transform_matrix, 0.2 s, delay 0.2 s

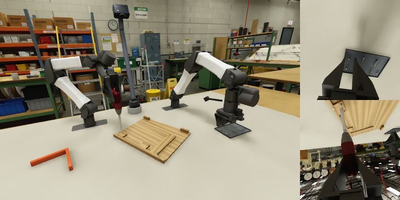R 254 -145 957, 79 27 -55, -32 95 0, 35. L 439 331 796, 0 0 -100, 0 100 0, 24. Camera 891 -222 1161, -88 34 -33, 38 93 -5
right matrix: -0.522 -0.323 0.789 0.254 -0.180 0.946 0.269 -0.145 -0.833 -0.002 -0.553 0.957; gripper: 0.035
left matrix: -1.000 0.001 -0.001 0.439 0.001 1.000 0.005 0.331 0.001 0.005 -1.000 0.796; gripper: 0.024

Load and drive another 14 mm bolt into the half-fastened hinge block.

right matrix: -0.522 -0.323 0.789 0.254 -0.180 0.946 0.269 -0.145 -0.833 -0.002 -0.553 0.954; gripper: 0.025
